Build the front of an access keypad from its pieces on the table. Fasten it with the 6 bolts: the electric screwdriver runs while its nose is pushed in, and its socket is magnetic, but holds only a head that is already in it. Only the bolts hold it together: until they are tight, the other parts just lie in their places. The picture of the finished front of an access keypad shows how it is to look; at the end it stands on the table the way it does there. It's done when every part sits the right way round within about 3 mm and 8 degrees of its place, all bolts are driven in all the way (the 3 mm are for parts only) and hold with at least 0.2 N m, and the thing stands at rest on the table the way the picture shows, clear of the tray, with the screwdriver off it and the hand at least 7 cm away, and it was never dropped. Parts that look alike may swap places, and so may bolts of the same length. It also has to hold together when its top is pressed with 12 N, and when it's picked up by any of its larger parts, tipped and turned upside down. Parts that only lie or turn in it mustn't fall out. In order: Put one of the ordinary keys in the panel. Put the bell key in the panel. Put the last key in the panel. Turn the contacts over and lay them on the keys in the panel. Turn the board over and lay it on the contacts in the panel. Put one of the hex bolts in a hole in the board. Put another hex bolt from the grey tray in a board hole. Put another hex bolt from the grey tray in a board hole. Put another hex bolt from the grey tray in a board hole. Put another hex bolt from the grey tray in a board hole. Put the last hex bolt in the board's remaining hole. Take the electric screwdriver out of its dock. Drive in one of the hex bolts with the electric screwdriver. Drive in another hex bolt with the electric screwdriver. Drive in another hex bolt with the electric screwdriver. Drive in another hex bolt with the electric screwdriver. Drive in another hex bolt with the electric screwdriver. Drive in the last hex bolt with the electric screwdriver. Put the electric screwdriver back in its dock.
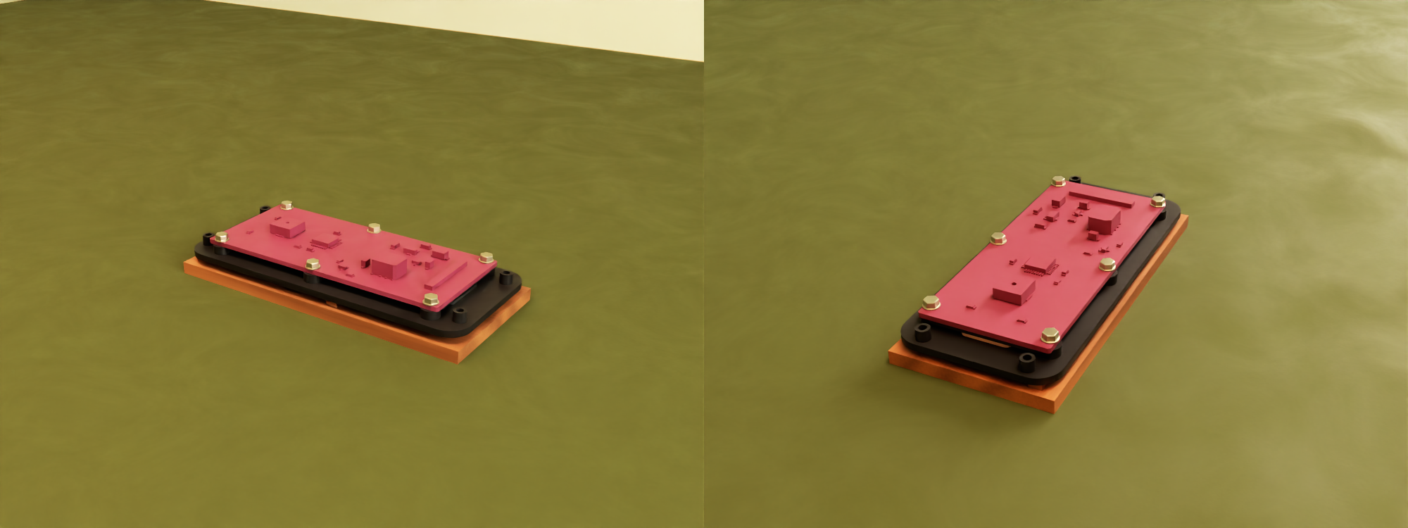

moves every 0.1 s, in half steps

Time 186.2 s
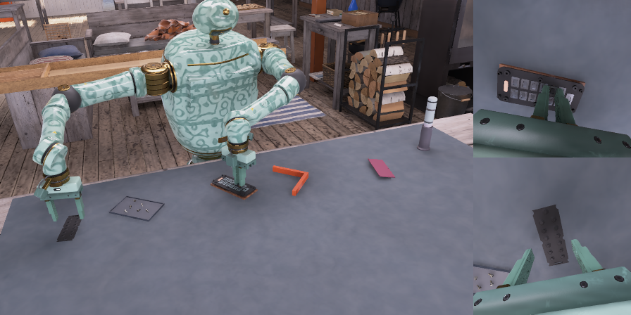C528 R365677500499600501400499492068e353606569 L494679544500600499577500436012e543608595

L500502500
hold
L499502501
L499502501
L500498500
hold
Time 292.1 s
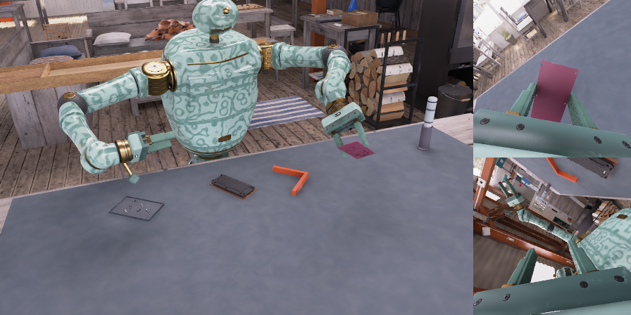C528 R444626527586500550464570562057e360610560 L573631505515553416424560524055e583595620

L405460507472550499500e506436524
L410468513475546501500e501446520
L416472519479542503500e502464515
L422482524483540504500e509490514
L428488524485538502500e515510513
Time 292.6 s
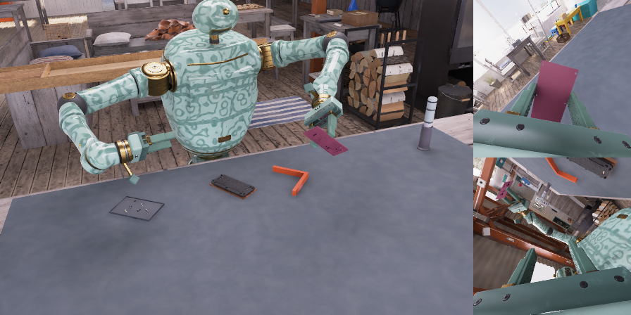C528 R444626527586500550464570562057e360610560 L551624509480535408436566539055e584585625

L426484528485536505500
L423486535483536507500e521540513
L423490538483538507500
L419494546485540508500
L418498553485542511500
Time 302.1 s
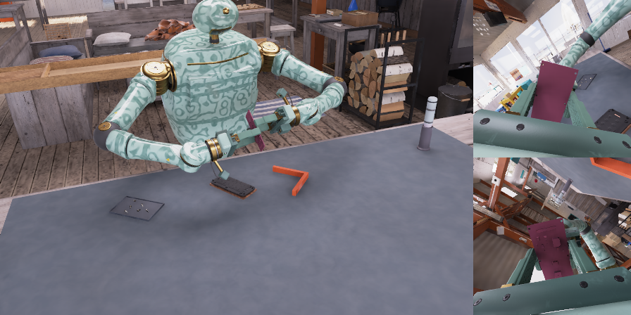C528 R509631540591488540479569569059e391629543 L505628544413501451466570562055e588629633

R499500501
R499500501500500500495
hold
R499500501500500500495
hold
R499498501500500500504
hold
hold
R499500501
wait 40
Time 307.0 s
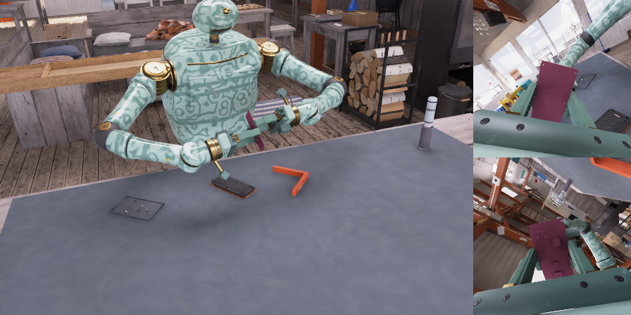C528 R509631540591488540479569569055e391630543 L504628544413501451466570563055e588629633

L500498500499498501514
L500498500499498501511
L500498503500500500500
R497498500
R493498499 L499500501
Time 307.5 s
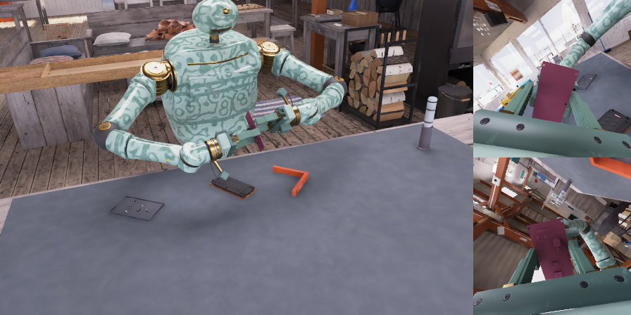C528 R508631540591488540479569569055e391630543 L505627544413501451466570562066e588629633

R490502496495500503500
R489508498489500506500
R489522503475500516500
R488538508456500525500
R485554511442496534500
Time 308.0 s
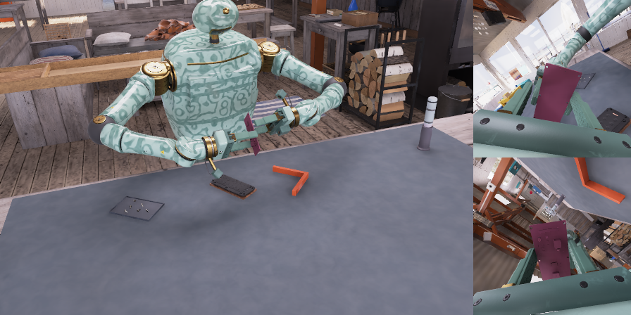C528 R506635540592507539471579554058e388624542 L504629545412502452467570563069e588630633

R484564512436490539504
R481570515436484542504e506426484
R477576520434480543504
R473578524436474545504
R481550510441474539495
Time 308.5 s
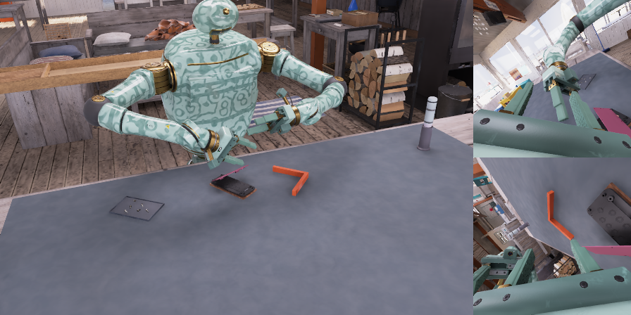C528 R501651542576556533440580504065e389607539 L504628544413501451466570563066e588629632

R481546507447472541495
R506482500518508486495 L499500501500500500500
R514462496539522471495
hold
R501496501501500499495 L501496501
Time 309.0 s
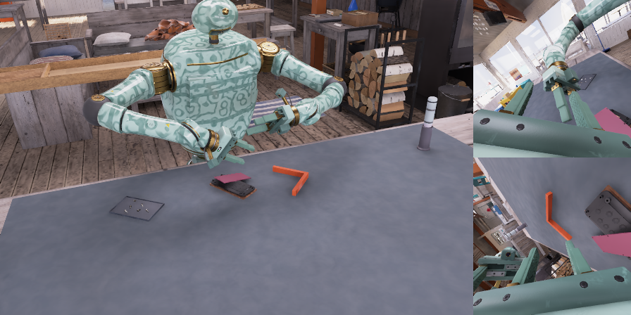C528 R501651542577554534441580507049e390606539 L504628544413501451466570563066e588629632

R501500501500500500495
hold
R499498501500500500495
hold
R500498503500500500495
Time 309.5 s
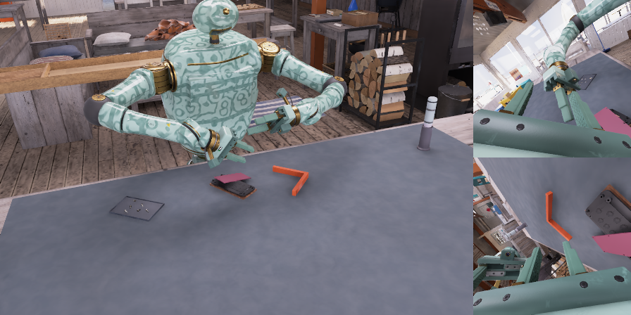C528 R502651542577554534441580507033e390606539 L505627544413501451466570563066e588629633

hold
R500500500500500500495
R500498500
R500498500500500500495
R499498501
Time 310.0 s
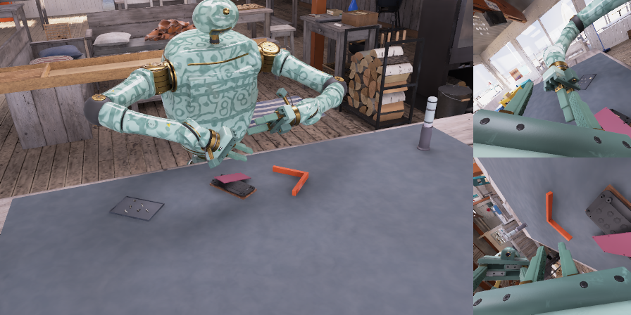C528 R502651542577554534441580507024e390606539 L505627544413501451466570563066e588629633

R499500501500500500495
hold
R500500500500500500495
hold
R499498501500500500496
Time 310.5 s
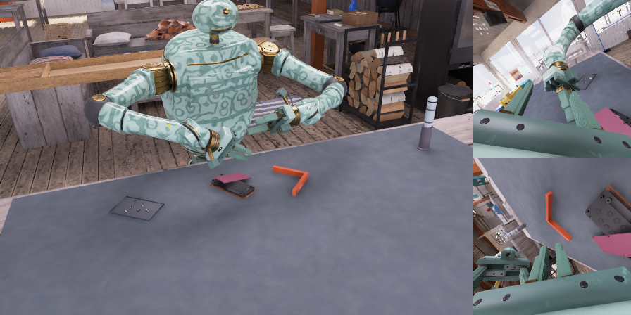C528 R502651542577554534441580507009e390606539 L505627544413501451466570563066e588629633

hold
R499498501500500500497
hold
R501498501499500499497
hold
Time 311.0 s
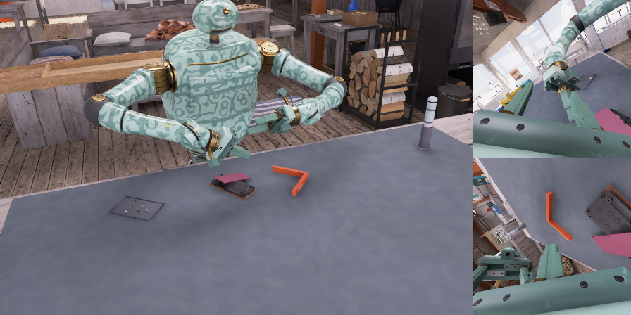C528 R502651542577554534441581506000e390606539 L505627544413501451466570563066e588629633

R499500501
R499500501
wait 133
R500498500500500500540 L500500503
R500498500500500500540 L509500508
R499500501501500501540 L521498513
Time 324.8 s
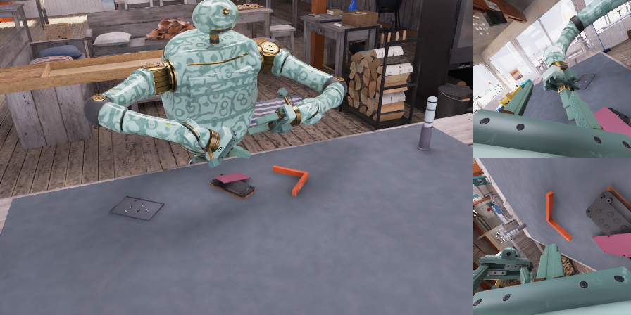C528 R501651542577554534441581506000e390606539 L506628545413501451466570563066e588629633

R496502504502502507540 L544498526
R493506507501506517540 L563498538
R491514513500512533528 L581498548
R484522518501518547517 L591498552
R476524521500526557500 L594498554e528486574
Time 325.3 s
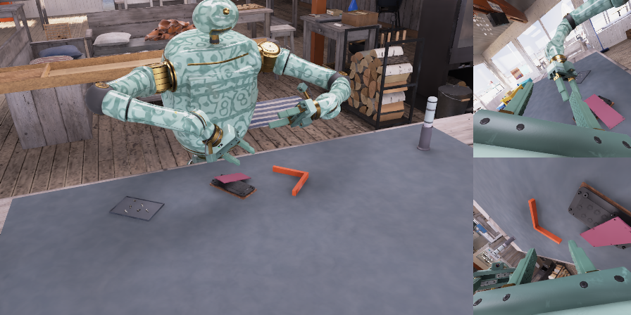C528 R499655545563572527423562515057e393597538 L525627556413501451466570563066e595629648

R470524521497532557504 L592500553
R469524523493536556500 L588500549
R470524524492538554503e571432505 L579500541
R472522523489540552500e574456502 L558500531e509488535
R471522520486542549504 L536500519
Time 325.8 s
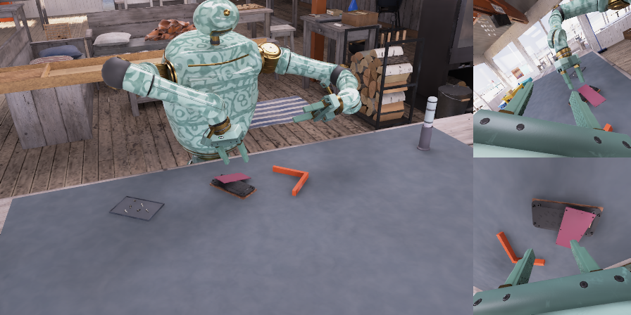C528 R492661551528596505412523542068e409578539 L545628566413501451466570563066e600626664

R474516520483542546500 L515496511
R476520518484542545500 L503500505
R481522510484538539500
R483522504483532533503
R486524501487524526500
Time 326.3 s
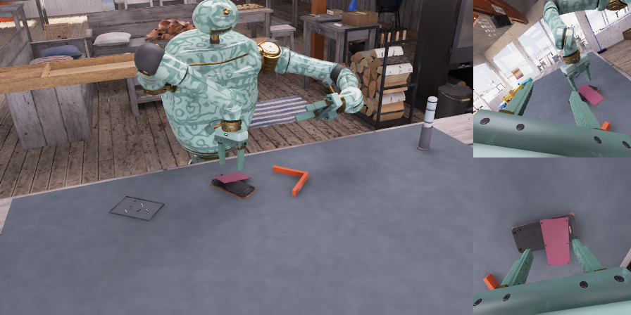C528 R486667553491599487427503568071e433570543 L546627567413501451466570563066e600625665

R489526501490520520500
R492522500492514515500e536516502
R494514500495508509500
hold
R499498501499500501504
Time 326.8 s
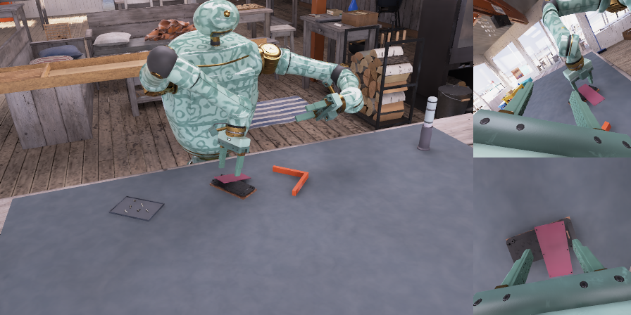C528 R485672553481597483433499574071e442573544 L546627567413501451466570563066e600626665

hold
hold
R500500500500500500497
hold
hold
hold
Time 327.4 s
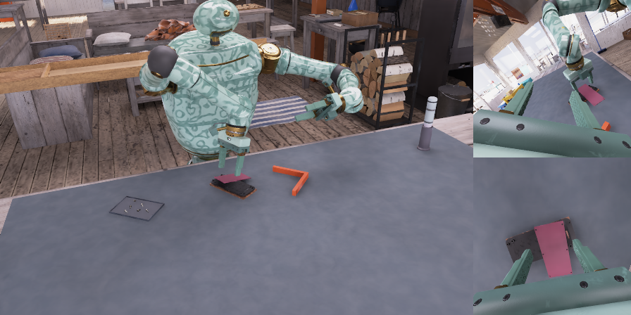C528 R485672553480597483433499574072e442573544 L546627567413501451466570563066e600626665

hold
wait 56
R497500500500500500503
R497504500
R497508500500500500495e492516491
R496510499 Le500500500
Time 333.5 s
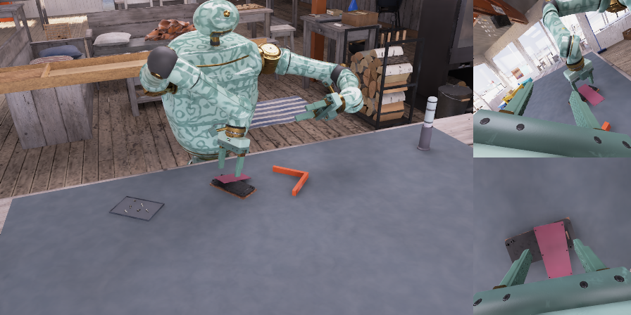C528 R485673553480597483433499574073e442574543 L546627567413501451466570562066e601626665

R497510497499500499495e489520488
R499504499499500499495 Le496490499
R494512500500502500496e489524485
R498508496
R494514500
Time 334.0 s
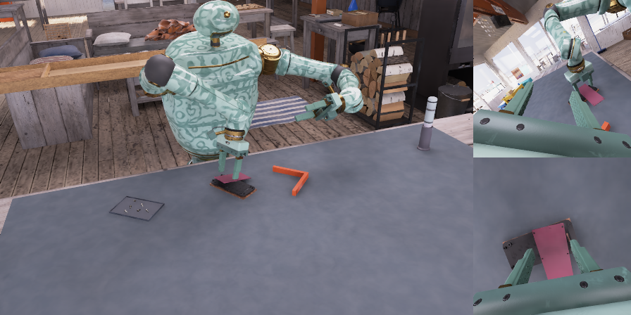C528 R484676552481597483434500575064e440579540 L546628567413501451466570563066e601626665

R497506497
R496508502e491516492
R497510500
R499510499e494518492
hold
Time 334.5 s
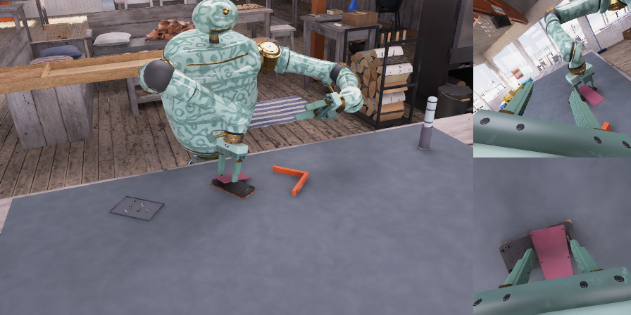C528 R483678552481597483434500575064e439582539 L546627568413501451466570563066e600625665

R501502499
R499500501
hold
R499502501
R500500500500500500495
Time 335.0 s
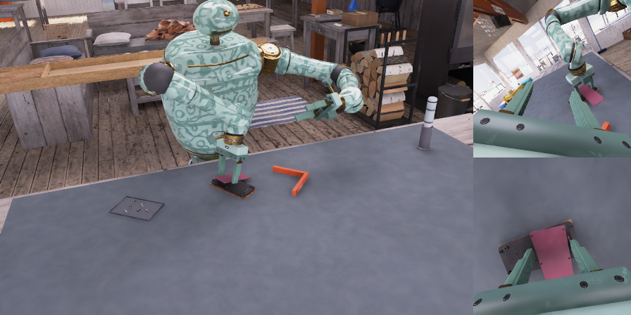C528 R483679552481597483434500575064e439583539 L546627567413501451466570563066e600625665

R499500501
R499498501500500500495
hold
R500498500500500500495
hold
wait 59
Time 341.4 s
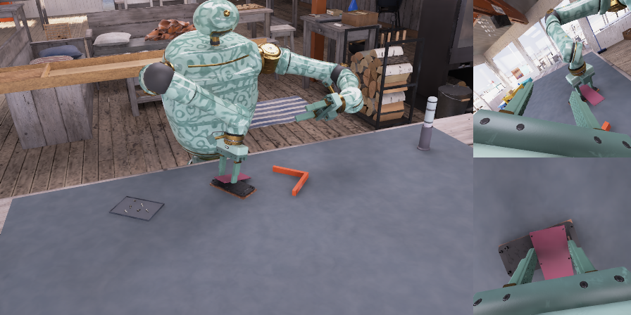C528 R483679552481597483434500575055e439583539 L546627567413501451466570563066e600625665

R499494501 L499500501504500501500
R499482501 L494502500512500505500
R501466501501500496500 L489504501523500513500
R504452501504502493500 L482508502537500522500
R512452505509510481500 L478510504548500527500
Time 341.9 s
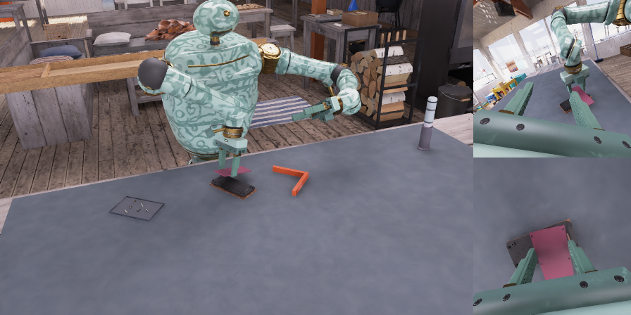C528 R484671552485598485435501576055e435580539 L543629567412501452459551576066e600625665

R523464510517520467500 L476512503553500528500
R532474515524526455500 L475512501554500530500
R536476516531530450500 L476512500556500531500
R539476519535530448500 L477512501556500531500e503490494
R542474519540530450500e415558493 L476512503556498531500
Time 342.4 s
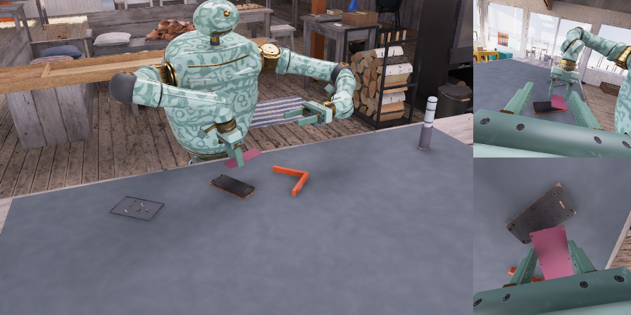C528 R493663556525596510457502590055e414588535 L537631567412500452452495588066e600624663

R541474520541530451500 L477512501556498531500
R541470520546528452500 L477512501556500531500
R541470520547526454500 L474512499554500530500
R541470518550526456500 L472512499554500530500
R539470519553524456500 L470510497547500526500
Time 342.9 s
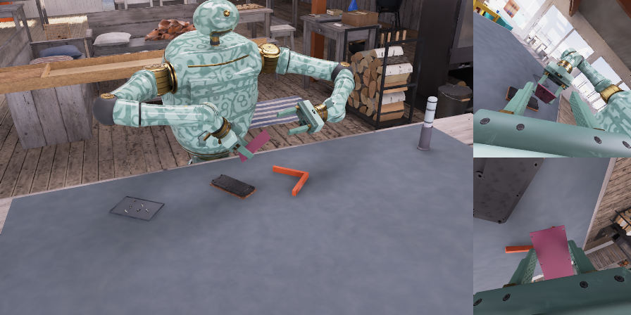C528 R504655560564569534476475594055e398604536 L531634567412500452461441571066e600623661

R538466518554520457500 L468506493536500519500
R535464515556516459500 L470504489522500512500
R533464514557514460500 L472502489510500507500
R532464515557512463500 L483500492
R531466514556508464500 L491498498
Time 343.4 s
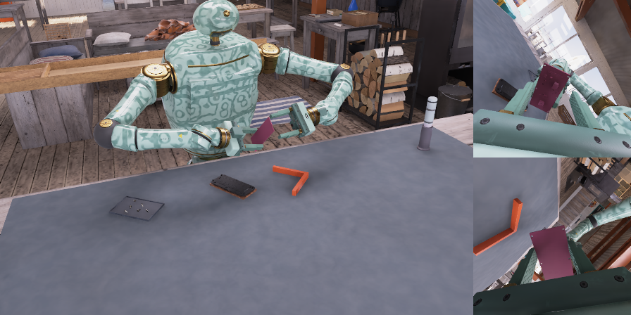C528 R512646564585521548473440575055e393626540 L524635564412500452466429562066e599624656

R526472510548504468500 Le501492499
R517480508534502477500
R509488505520502486500
R503494503
R500498503
